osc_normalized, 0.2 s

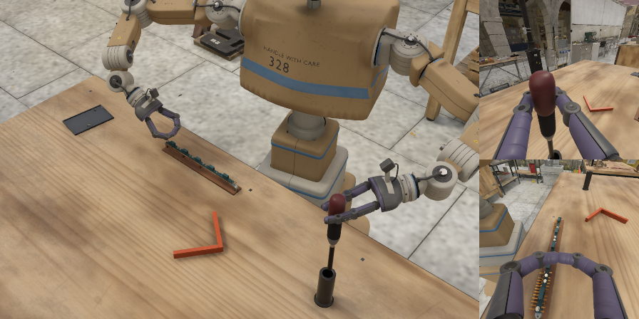R 329 -298 111, 12 85 -51, 99 -14 0, 0, tips 0 -7 129, 0 4 130. L 583 265 316, 57 -81 -14, -82 -57 -3, 19, tips 0 -6 151, 0 -42 156. Base. Camera 1389 473 1178, -66 -34 -67, -45 89 -1

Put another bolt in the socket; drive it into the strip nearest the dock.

[0.000, 0.000, 0.000, 0.000, 0.000, 0.000, 1.00, 0.000, 0.000, 0.000, 0.000, 0.000, 0.000, 0.000, 0.000, 0.000, 0.000, 0.000, 0.000, 0.93, 0.000, 0.005, 0.018, 0.000, 0.000, 0.000, 0.000, 0.000, 0.000]
